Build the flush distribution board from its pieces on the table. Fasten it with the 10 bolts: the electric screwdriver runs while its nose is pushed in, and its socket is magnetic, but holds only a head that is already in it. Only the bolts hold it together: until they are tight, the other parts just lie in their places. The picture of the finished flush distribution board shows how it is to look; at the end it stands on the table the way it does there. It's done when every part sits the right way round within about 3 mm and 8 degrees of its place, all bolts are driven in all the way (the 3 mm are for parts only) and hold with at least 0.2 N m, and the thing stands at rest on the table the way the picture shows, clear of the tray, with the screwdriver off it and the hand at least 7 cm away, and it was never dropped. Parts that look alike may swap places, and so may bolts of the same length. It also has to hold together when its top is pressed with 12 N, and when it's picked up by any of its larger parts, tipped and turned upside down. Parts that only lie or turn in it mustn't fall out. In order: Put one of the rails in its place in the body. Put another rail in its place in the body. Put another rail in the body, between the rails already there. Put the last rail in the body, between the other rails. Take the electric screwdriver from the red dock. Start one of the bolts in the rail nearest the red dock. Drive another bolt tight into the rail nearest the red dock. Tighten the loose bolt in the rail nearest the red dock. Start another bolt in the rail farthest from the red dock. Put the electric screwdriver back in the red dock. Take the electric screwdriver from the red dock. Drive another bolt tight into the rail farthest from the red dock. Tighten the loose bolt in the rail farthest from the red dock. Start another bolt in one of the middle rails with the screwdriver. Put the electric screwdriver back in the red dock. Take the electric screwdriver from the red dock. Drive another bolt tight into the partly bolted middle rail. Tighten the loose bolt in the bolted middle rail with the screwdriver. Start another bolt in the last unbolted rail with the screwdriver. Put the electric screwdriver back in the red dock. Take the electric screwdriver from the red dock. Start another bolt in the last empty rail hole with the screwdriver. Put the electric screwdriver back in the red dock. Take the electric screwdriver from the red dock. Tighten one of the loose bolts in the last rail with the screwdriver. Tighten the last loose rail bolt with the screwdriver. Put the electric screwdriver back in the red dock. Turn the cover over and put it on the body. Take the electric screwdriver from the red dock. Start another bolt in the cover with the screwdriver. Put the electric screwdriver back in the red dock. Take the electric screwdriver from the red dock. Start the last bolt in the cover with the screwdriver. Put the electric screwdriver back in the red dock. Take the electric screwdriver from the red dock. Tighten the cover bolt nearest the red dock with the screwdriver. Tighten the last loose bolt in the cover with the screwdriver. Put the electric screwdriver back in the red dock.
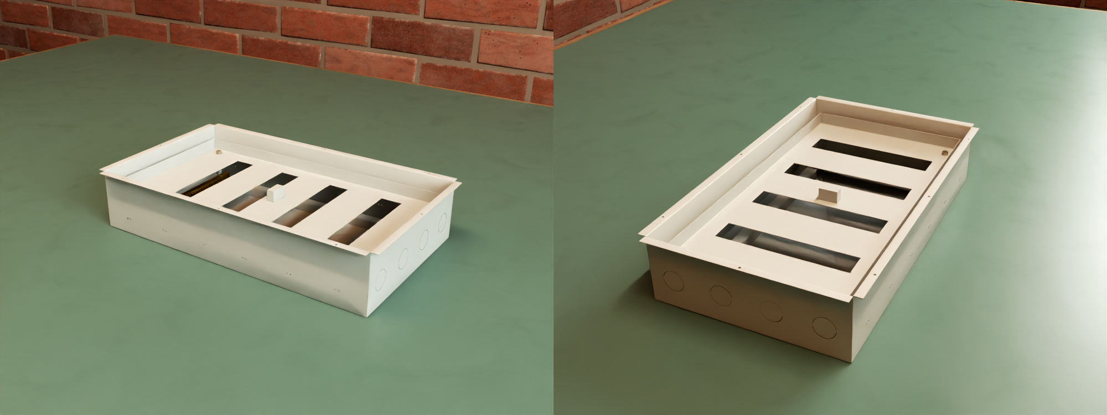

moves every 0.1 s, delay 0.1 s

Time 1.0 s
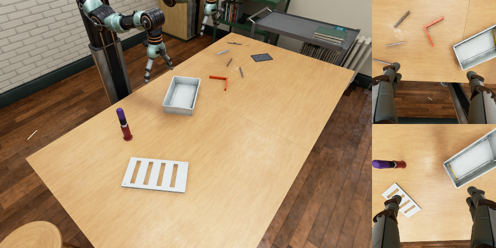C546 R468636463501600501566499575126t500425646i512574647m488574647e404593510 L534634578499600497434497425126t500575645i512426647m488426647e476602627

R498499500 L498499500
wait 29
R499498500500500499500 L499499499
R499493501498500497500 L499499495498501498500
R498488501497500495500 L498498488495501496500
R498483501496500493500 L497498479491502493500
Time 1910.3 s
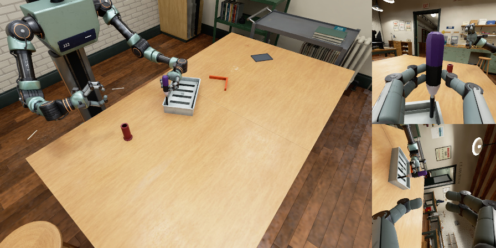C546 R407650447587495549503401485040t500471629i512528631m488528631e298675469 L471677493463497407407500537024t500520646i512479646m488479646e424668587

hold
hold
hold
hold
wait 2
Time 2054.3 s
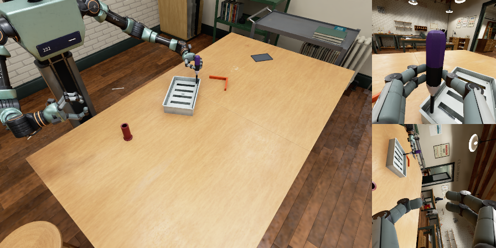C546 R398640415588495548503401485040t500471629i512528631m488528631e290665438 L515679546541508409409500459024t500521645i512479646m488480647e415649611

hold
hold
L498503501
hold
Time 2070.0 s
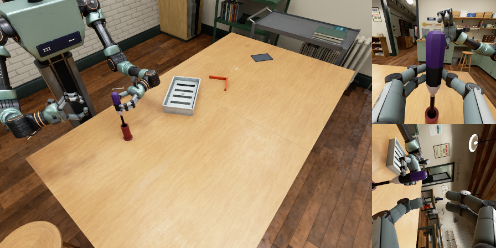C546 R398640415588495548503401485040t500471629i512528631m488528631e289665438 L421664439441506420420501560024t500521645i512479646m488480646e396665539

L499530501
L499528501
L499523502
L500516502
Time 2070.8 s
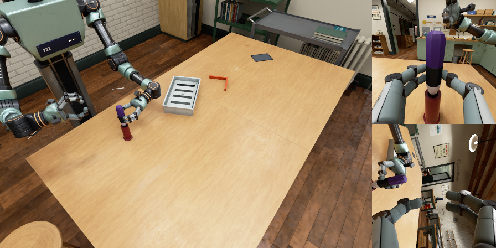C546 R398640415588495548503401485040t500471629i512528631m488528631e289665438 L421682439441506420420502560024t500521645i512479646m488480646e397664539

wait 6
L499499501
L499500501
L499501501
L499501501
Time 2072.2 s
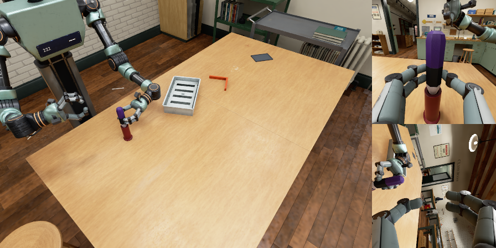C546 R398640415588495548503401485040t500471629i512528631m488528631e289665438 L421685438441506420420501559024t500521645i512479646m488480646e398664539

Lt500478491
Li500517494
L499499501t500488496i500510497m500511497
Lt500499500i500501500m500501500
Lt500501500i500499500m500499500
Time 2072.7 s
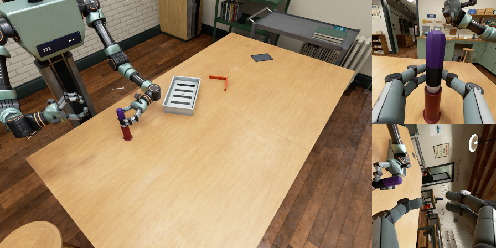C546 R398640415588495548503401485040t500471629i512528631m488528631e289665438 L421686438441506420420502559024t500521645i512479646m488480646e398663539

Lt500502500i500497500m500497500
Lt500503500i500497500m500497500
hold
Lm500498500
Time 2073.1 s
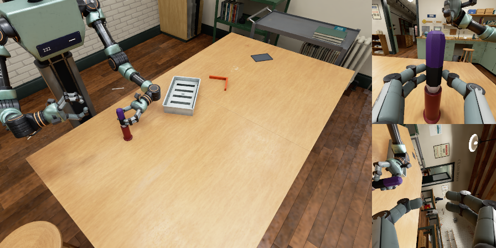C546 R398640415588495548503401485040t500471629i512528631m488528631e289665438 L421686438441506420420502559030t500524646i512476646m488477647e398663539

L500499502
Lt500507500i500494500m500493500
Lt500510500i500490500m500491500
hold
hold
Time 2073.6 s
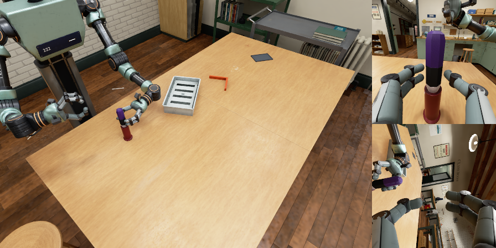C546 R398640415588495548503401485040t500471629i512528631m488528631e289665438 L421686438441506420420502560043t500531646i512471647m488471647e398663539

hold
hold
Lt500506500i500494500m500493500
hold
hold
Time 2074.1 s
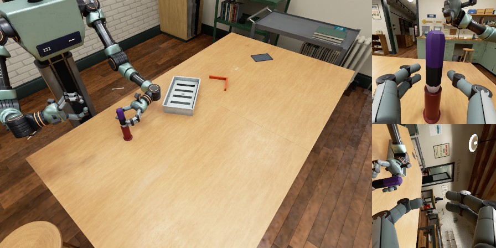C546 R398640415588495548503401485040t500471629i512528631m488528631e289665438 L421686438441506420420502560054t500536646i512465647m488465647e398663539

hold
hold
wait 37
L500499502
L502499505
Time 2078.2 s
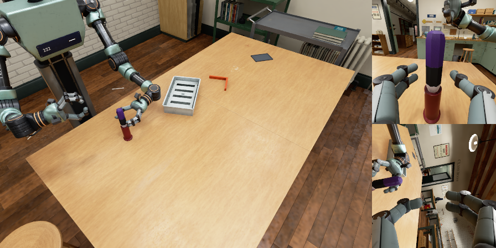C546 R398640415588495548503401485040t500471629i512528631m488528631e289665438 L421686439441506420420502559063t500541646i512460646m488460647e398663539

L506498510
L510497516
L512496521
L513494524
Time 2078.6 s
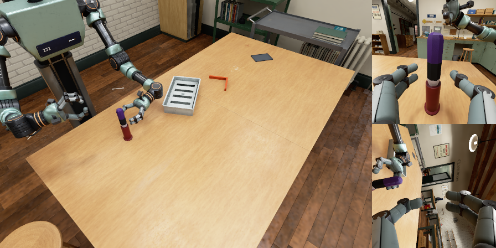C546 R398640415588495548503401485040t500471629i512528631m488528631e289665438 L424686443441507420420501559063t500541646i512460646m488460647e399664541

L511490524
L504485521
L495479519
L488473517
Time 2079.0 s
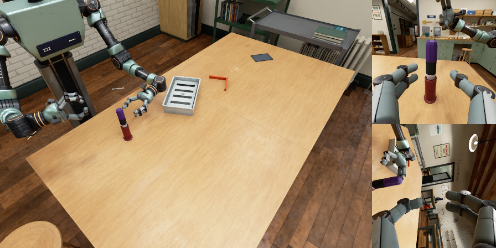C546 R398640415588495548503401485040t500471629i512528631m488528631e289665438 L428681453441507420420502559063t500541646i512460646m488460647e400667549

L484469516
L483469515
L483468515
L483469514
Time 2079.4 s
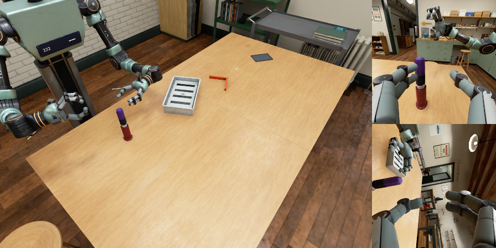C546 R398640415588495548503401485040t500471629i512528631m488528631e289665438 L421668460441507420419502559063t500541646i512460646m488460647e395672557

L484470514
L486473512
L489478510
L492485507
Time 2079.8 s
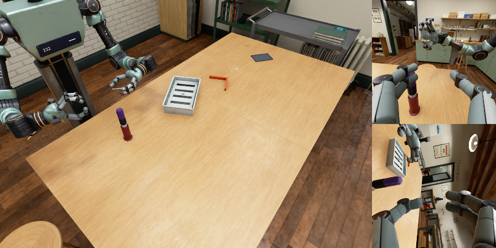C546 R398640415588495548503401485040t500471629i512528631m488528631e289665438 L415655465441507420419502559063t500541646i512460646m488460647e391674562

L495491505
hold
L499498501
hold
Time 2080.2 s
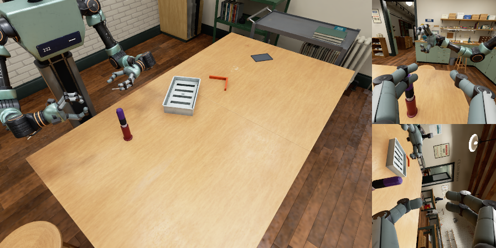C546 R398640415588495548503401485040t500471629i512528631m488528631e289665438 L413652467441506420420501559063t500541646i512460646m488460647e391674563

hold
hold
hold
hold
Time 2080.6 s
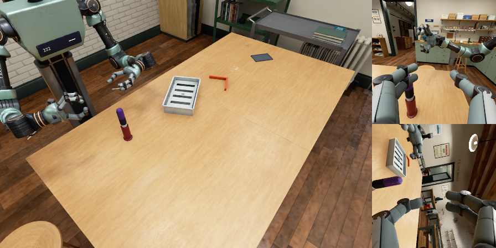C546 R398640415588495548503401485040t500471629i512528631m488528631e289665438 L413652466441506420420502560063t500541646i512460646m488460647e391674563

hold
hold
hold
hold
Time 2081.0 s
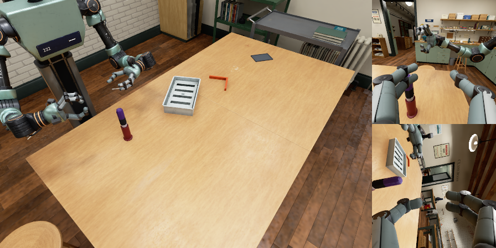C546 R398640415588495548503401485040t500471629i512528631m488528631e289665438 L413652466441506420420502560063t500541646i512460646m488460647e391674563

done
